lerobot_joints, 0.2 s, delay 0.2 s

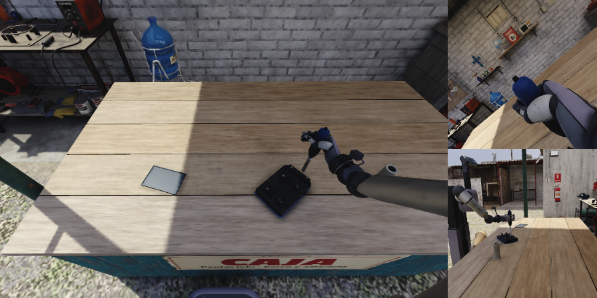R joints 131 62 4 103 -80 48 95, 555 -260 222, 50 86 1, 86 -50 -6, 0, tips 12 40 101, 17 38 103, 4 39 102, -10 41 100. Torso joints 754. Base. Head 0 50. Camera 128 -3 662, 64 0 -77, 0 -100 0
{"j1.pos": 130.7, "j2.pos": 61.6, "j3.pos": 4.5, "j4.pos": 102.8, "j5.pos": -79.7, "j6.pos": 48.2, "j7.pos": 95.2, "grip.pos": 0, "thumb_x.pos": 11.7, "thumb_y.pos": 40.2, "thumb_z.pos": 100.9, "index_x.pos": 17.4, "index_y.pos": 38.2, "index_z.pos": 103.4, "middle_x.pos": 3.7, "middle_y.pos": 38.9, "middle_z.pos": 102.3, "ring_x.pos": -10.1, "ring_y.pos": 40.7, "ring_z.pos": 99.8, "t1.pos": 753.8, "forward.pos": 0.0, "left.pos": 0.0, "turn_left.pos": 0.0, "pan.pos": 0.0, "tilt.pos": 49.9}

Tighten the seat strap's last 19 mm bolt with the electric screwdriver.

{"j1.pos": 136.4, "j2.pos": 64.5, "j3.pos": -1.8, "j4.pos": 104.3, "j5.pos": -84.0, "j6.pos": 48.5, "j7.pos": 96.9, "grip.pos": 0, "thumb_x.pos": 23.7, "thumb_y.pos": 63.1, "thumb_z.pos": 87.8, "index_x.pos": 15.4, "index_y.pos": 15.2, "index_z.pos": 87.4, "middle_x.pos": 4.1, "middle_y.pos": 34.3, "middle_z.pos": 99.4, "ring_x.pos": -10.1, "ring_y.pos": 40.6, "ring_z.pos": 99.8, "t1.pos": 753.9, "forward.pos": 0.0, "left.pos": 0.1, "turn_left.pos": 0.0, "pan.pos": 0.0, "tilt.pos": 49.9}
